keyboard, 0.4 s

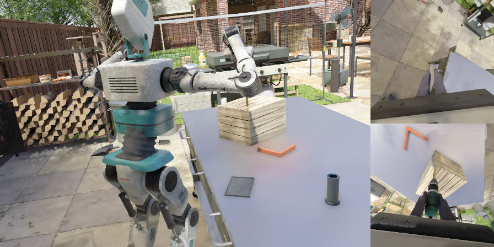R 277 254 1536, 29 82 50, -86 0 51, 34. L -322 313 2045, 18 87 46, 74 -43 52, 12. Base. Camera 1380, -3 29 96, 99 11 0

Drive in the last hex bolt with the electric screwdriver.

R> a3 f8 s1 x34
